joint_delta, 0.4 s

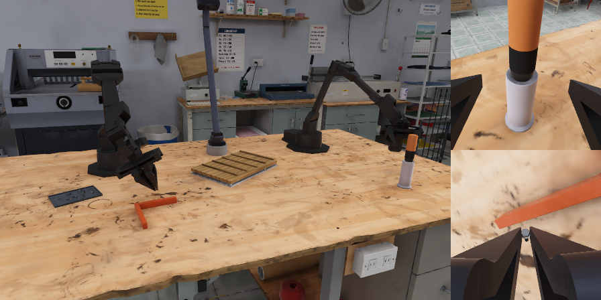R joints 2 16 105 33 61 5, 460 -357 824, 1 48 -88, -34 -82 -45, 6. L joints -31 18 110 88 60 56, 547 557 899, 77 -55 -34, -58 -81 0, 63. Camera 1417 -471 1230, -90 33 -29, 34 94 1

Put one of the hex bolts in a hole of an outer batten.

R628511473500473407494
